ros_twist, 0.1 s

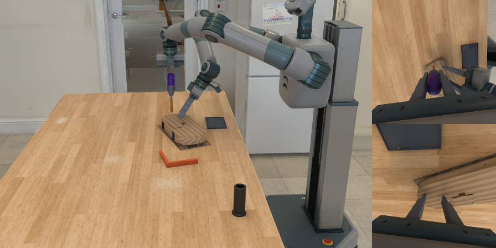R 600 -61 837, 52 -9 -85, 17 99 0, 50. L 648 -106 951, 0 0 -100, -100 0 0, 34. Base. Camera 646 1947 1562, -3 -93 -36, -100 4 -1

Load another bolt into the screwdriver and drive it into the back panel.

right_twist: {linear: {x: 0.000, y: 0.000, z: 0.000}, angular: {x: 0.00, y: 0.00, z: 0.00}}
right_gripper: {position: 0.050}
left_twist: {linear: {x: 0.000, y: -0.024, z: 0.000}, angular: {x: 0.00, y: 0.00, z: 0.00}}
left_gripper: {position: 0.024}
cmd_vel: {linear: {x: 0.000, y: 0.000}, angular: {z: 0.00}}
